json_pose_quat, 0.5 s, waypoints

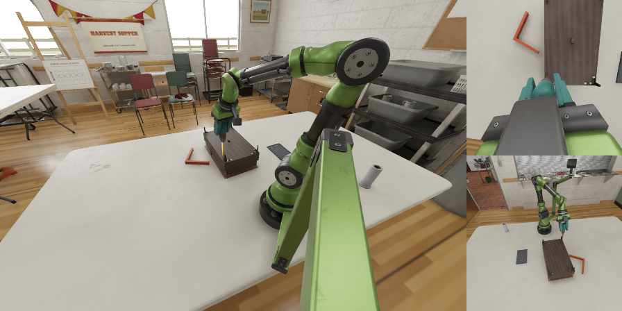R 305 -98 247, 33 -19 -93, -50 -87 0, 39. Camera 16 421 561, 33 -73 -60, -91 -41 0
{"arm": {"position": [0.305, -0.098, 0.247], "rotation": [0.048, 0.948, -0.253, 0.187], "gripper": 0.039}}

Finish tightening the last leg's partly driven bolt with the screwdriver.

{"arm": {"position": [0.305, -0.098, 0.243], "rotation": [0.047, 0.948, -0.254, 0.184], "gripper": 0.029}}
